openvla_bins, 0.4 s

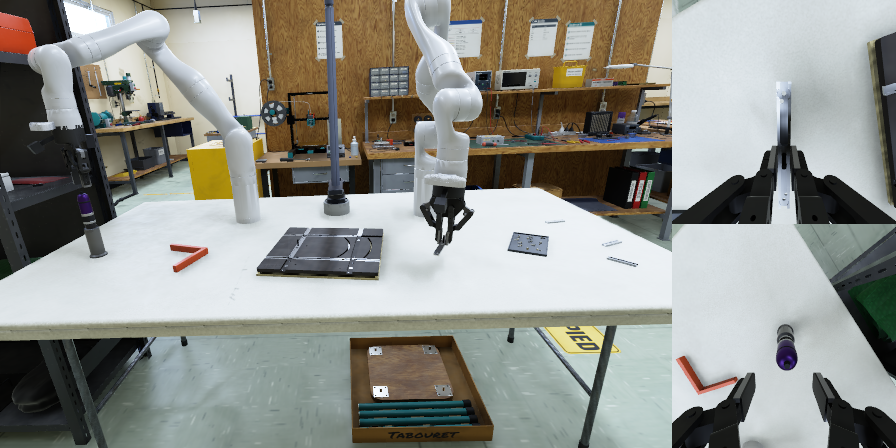R -725 -128 1055, 4 94 33, -77 -18 61, 62. L 271 26 930, 0 94 33, -89 -15 43, 13. Camera 430, -4 -94 -33

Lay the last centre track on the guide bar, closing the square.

128 128 128 128 128 128 185 62 120 158 128 100 121 24
